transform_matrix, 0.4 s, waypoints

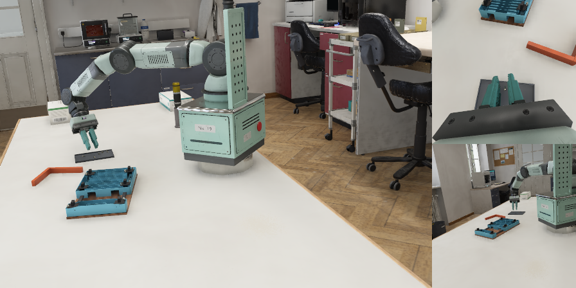R 517 114 819, -58 31 -75, 48 88 -1, 20. Camera -783 1411 1347, 48 -83 -30, -87 -48 -6
matrix: -0.657 0.476 -0.584 0.517 0.364 0.879 0.307 0.114 0.660 -0.011 -0.751 0.819; gripper: 0.020

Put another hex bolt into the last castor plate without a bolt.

matrix: -0.632 0.505 -0.588 0.525 0.372 0.863 0.341 0.106 0.679 -0.003 -0.734 0.795
